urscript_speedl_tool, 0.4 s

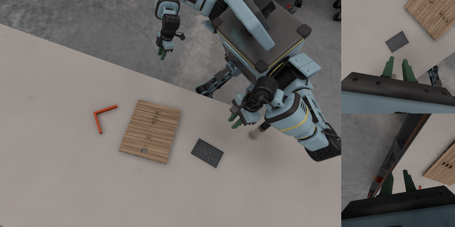R -12 883 774, -21 97 -13, 39 -3 -92, 28. L 288 754 324, -19 97 -15, -26 9 96, 24. Base. Camera 1811, 4 90 43, 100 -5 0

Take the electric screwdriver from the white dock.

speedl(in_tool([0.000, 0.000, 0.000, 0.00, 0.00, 0.00]), a=5) # right
rq_move(191) # right
speedl(in_tool([0.000, 0.000, 0.000, 0.00, 0.00, 0.00]), a=5) # left
rq_move(200) # left
set_base([0.000, 0.000, 0.619])
